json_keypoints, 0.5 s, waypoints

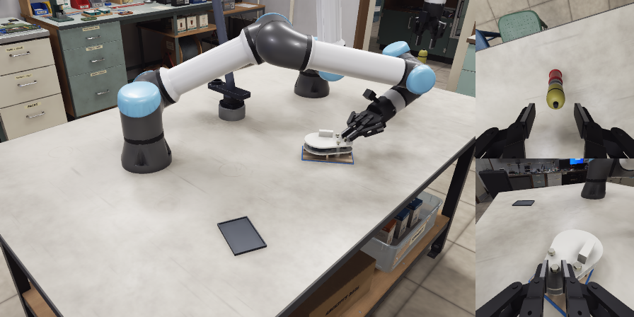R 469 49 73, -26 -87 -42, -95 30 -4, 19. L 383 705 222, -1 0 -100, 97 -26 -1, 56. Camera 1019 -997 628, -61 62 -50, 71 70 0
{"right": {"points": [499.4, 152.9, 123.5, 487.0, 42.7, 73.7, 450.3, 54.3, 72.1]}, "left": {"points": [383.4, 705.0, 342.5, 419.4, 695.0, 222.3, 346.0, 715.0, 222.7]}}

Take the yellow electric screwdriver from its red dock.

{"right": {"points": [499.4, 152.8, 123.6, 487.0, 42.7, 73.8, 450.3, 54.3, 72.2]}, "left": {"points": [384.7, 704.2, 278.4, 420.8, 694.3, 158.2, 347.5, 714.3, 158.6]}}
